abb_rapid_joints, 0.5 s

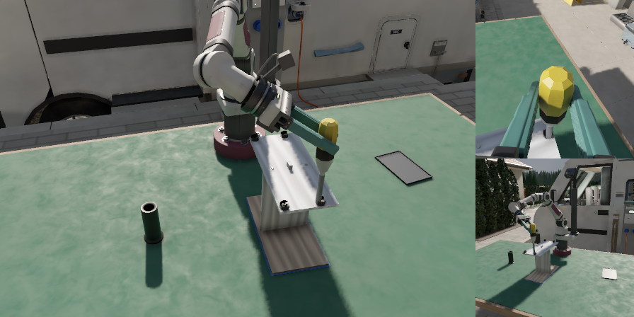R joints 21 35 71 33 94 49, 530 20 343, 36 78 -50, 91 -42 0, 33. Camera 1079 -308 745, -78 22 -58, 27 96 0
MoveAbsJ [21.1,35.3,71.5,33.5,94.1,48.9], vmax, fine, tool0;
g_MoveTo 32.7;

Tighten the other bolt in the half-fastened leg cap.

MoveAbsJ [21.0,35.5,71.7,33.4,93.7,48.9], vmax, fine, tool0;
g_MoveTo 0.0;
